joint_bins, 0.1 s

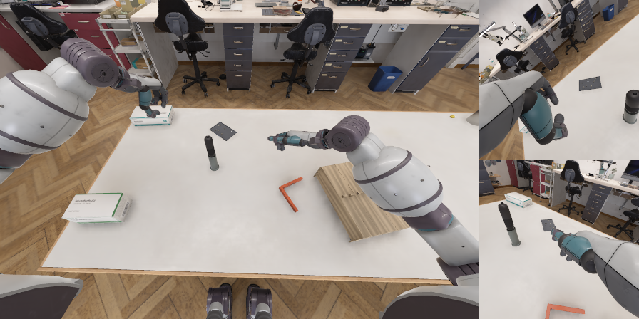R joints 34 49 -23 125 57 -72 34, 563 -173 185, -17 33 -93, 95 29 -8, 0, tips 83 118 99, 33 101 129, 7 105 138. L joints 60 60 -33 115 58 -77 27, 687 326 314, 0 0 -100, -98 21 0, 14, tips 24 -34 133, 26 -83 135, 9 -54 92. Torso joints 512. Base. Camera 166 1 714, 59 1 -81, 2 -100 0

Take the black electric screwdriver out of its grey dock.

136 121 125 121 141 123 125 0 128 128 128 128 128 128 128 128 128 128 128 128 128 128 128 128 29 128 128 128 128 128 128 128 128 128 128 128 128 128
